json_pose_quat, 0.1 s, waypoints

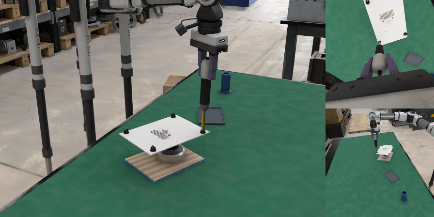R 739 -385 284, 0 -2 -100, -87 50 -1, 35. Base. Camera 1157 -1436 670, -43 81 -40, 88 47 -1
{"arm": {"position": [0.739, -0.385, 0.284], "rotation": [0.007, 0.502, -0.865, 0.008], "gripper": 0.035}, "base": [0.000, 0.000, 0.000]}

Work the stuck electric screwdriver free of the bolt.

{"arm": {"position": [0.741, -0.385, 0.284], "rotation": [0.005, 0.503, -0.864, 0.008], "gripper": 0.025}}
